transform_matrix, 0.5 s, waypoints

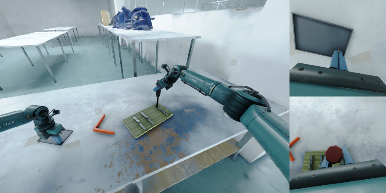R 729 -154 940, 51 40 -76, 63 -78 1, 30. L 512 420 775, 0 0 -100, -25 -97 0, 2. Base. Camera 116 -9 1311, 82 -8 -57, -10 -99 0
right matrix: 0.590 0.629 0.506 0.729 0.484 -0.777 0.402 -0.154 0.646 0.007 -0.763 0.940; gripper: 0.030
left matrix: 0.968 -0.250 0.004 0.512 -0.250 -0.968 -0.001 0.420 0.004 0.000 -1.000 0.775; gripper: 0.002
base: 0.000 0.000 0.000

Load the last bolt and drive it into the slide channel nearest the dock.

right matrix: 0.564 0.629 0.535 0.722 0.465 -0.777 0.423 -0.160 0.682 0.010 -0.731 0.942; gripper: 0.001
left matrix: 0.968 -0.251 0.002 0.511 -0.251 -0.968 0.002 0.415 0.002 -0.003 -1.000 0.795; gripper: 0.000
